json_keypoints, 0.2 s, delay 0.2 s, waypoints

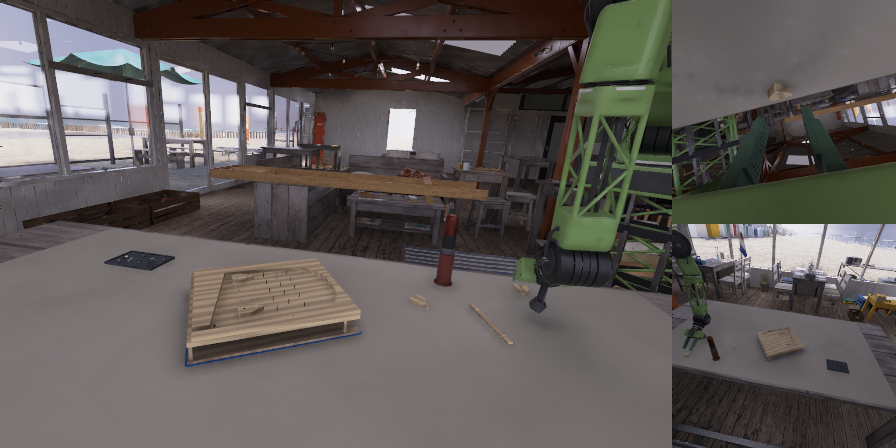R 576 16 41, -54 -67 -51, 78 -63 0, 43. Base. Camera 1377 505 379, -43 -86 -26, -90 43 5
{"arm": {"points": [640.7, 96.6, 102.5, 551.3, 36.1, 41.2, 600.5, -3.6, 41.2]}, "base": [0.0, 0.0, 0.000]}

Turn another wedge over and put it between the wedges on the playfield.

{"arm": {"points": [638.4, 93.4, 98.9, 549.0, 33.0, 37.7, 598.1, -6.7, 37.7]}, "base": [0.4, -0.3, 0.000]}
